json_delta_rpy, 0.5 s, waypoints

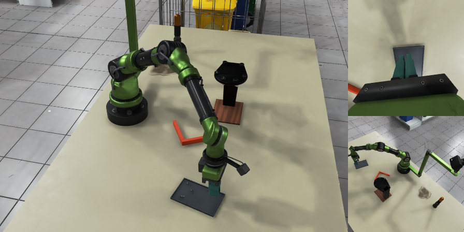R 415 -376 52, 6 -1 -100, -15 -99 0, 6. Camera 465 -1109 898, -19 77 -61, 97 23 -1

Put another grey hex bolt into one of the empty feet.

{"arm": {"position": {"x": 14.0, "y": 144.1, "z": 104.3}, "rotation": {"roll": -3.3, "pitch": -21.2, "yaw": 28.5}, "grip": 0.05}}
